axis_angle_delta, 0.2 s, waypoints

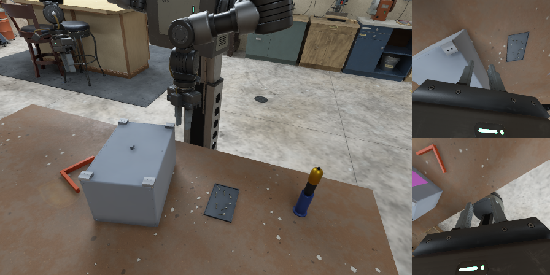R 469 -332 286, 11 21 -97, -19 -96 -23, 39. L 495 272 239, 10 3 -99, 17 98 5, 32. Base. Camera 1058 660 678, -72 -38 -58, -50 87 5

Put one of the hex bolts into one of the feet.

right position: 0.0 0.0 0.0
left position: 1.0 3.1 -0.1; rotation: -0.08 -0.15 0.98 23.8; gripper: 2.9
base: 0.0 0.0 0.0
